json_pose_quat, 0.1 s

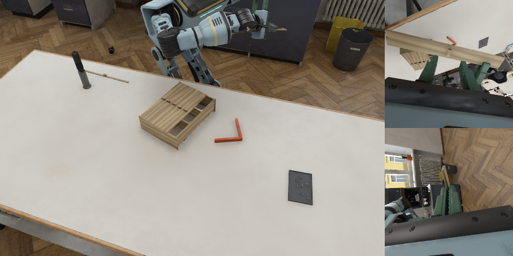R 557 -8 390, 19 86 -46, 32 -50 -80, 3. L 435 42 397, 32 -50 -80, 93 0 37, 43. Base. Camera 1162 -1118 1107, -47 46 -75, 71 70 -2
{"right": {"position": [0.557, -0.008, 0.390], "rotation": [0.490, -0.850, -0.095, -0.167], "gripper": 0.003}, "left": {"position": [0.435, 0.042, 0.397], "rotation": [0.310, 0.705, 0.636, -0.050], "gripper": 0.043}, "base": [0.000, 0.000, 0.000]}

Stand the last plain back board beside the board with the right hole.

{"right": {"position": [0.557, -0.008, 0.389], "rotation": [0.490, -0.851, -0.095, -0.165], "gripper": 0.000}, "left": {"position": [0.435, 0.043, 0.397]}, "base": [0.011, 0.025, -0.117]}
